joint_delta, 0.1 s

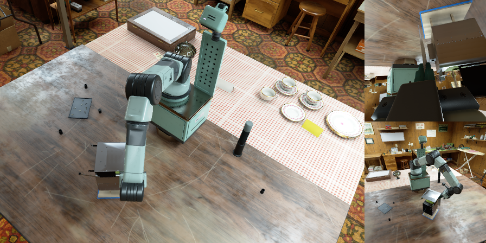R joints -16 60 13 79 -22 88 -5, 411 100 165, -53 -47 -71, 67 -74 0, 5. Camera 862 543 1198, -58 -33 -75, -59 80 10

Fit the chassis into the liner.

R505519508492488492509496
